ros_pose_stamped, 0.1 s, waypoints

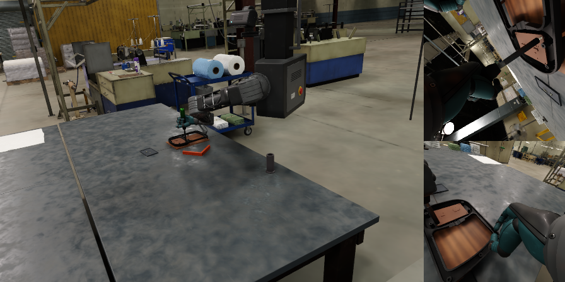R 670 -171 76, -3 34 -94, 100 8 0, 1, tips 18 35 106, 18 60 108, 7 43 74, -10 40 66. L 682 54 156, 58 82 -6, -82 58 3, 0, tips 35 -64 103, 20 -38 68, 5 -37 68, -9 -34 62. Base. Camera -609 1517 772, 53 -77 -36, -84 -54 -8
right_pose: {position: {x: 0.6699, y: -0.1707, z: 0.0763}, orientation: {x: -0.669, y: -0.723, z: -0.118, w: 0.127}}
right_gripper: {position: 0.0015}
right_thumb: {thumb_x: 0.0175, thumb_y: 0.0349, thumb_z: 0.1062}
right_index: {index_x: 0.0181, index_y: 0.0597, index_z: 0.1083}
right_middle: {middle_x: 0.0065, middle_y: 0.0431, middle_z: 0.0741}
right_ring: {ring_x: -0.0098, ring_y: 0.0401, ring_z: 0.0660}
left_pose: {position: {x: 0.6824, y: 0.0540, z: 0.1556}, orientation: {x: -0.326, y: 0.649, z: 0.324, w: 0.606}}
left_gripper: {position: 0.0000}
left_thumb: {thumb_x: 0.0351, thumb_y: -0.0639, thumb_z: 0.1029}
left_index: {index_x: 0.0195, index_y: -0.0377, index_z: 0.0678}
left_middle: {middle_x: 0.0054, middle_y: -0.0369, middle_z: 0.0676}
left_ring: {ring_x: -0.0092, ring_y: -0.0339, ring_z: 0.0616}
base: {forward: 0.0000, left: 0.0000, turn_left: 0.000}

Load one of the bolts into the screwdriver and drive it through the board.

right_pose: {position: {x: 0.6696, y: -0.1700, z: 0.0762}, orientation: {x: -0.671, y: -0.721, z: -0.116, w: 0.129}}
right_gripper: {position: 0.0014}
right_thumb: {thumb_x: 0.0175, thumb_y: 0.0350, thumb_z: 0.1062}
right_index: {index_x: 0.0181, index_y: 0.0596, index_z: 0.1082}
right_middle: {middle_x: 0.0065, middle_y: 0.0432, middle_z: 0.0743}
right_ring: {ring_x: -0.0098, ring_y: 0.0400, ring_z: 0.0657}
left_pose: {position: {x: 0.6814, y: 0.0551, z: 0.1547}, orientation: {x: -0.327, y: 0.651, z: 0.323, w: 0.604}}
left_thumb: {thumb_x: 0.0343, thumb_y: -0.0645, thumb_z: 0.1028}
left_index: {index_x: 0.0201, index_y: -0.0465, index_z: 0.0576}
left_middle: {middle_x: 0.0052, middle_y: -0.0459, middle_z: 0.0585}
left_ring: {ring_x: -0.0103, ring_y: -0.0417, ring_z: 0.0544}
